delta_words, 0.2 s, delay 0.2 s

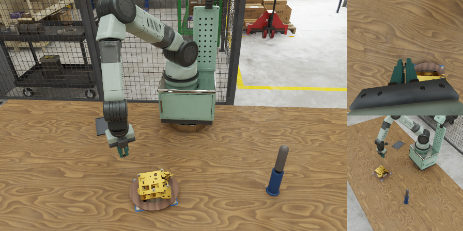R -215 691 758, -5 98 17, 92 -2 38, 11. Camera 806, -2 57 82, 100 3 0

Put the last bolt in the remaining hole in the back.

R right 48 up 6 near 82 tipnear 14 ccw 1 tipright 5 close 11
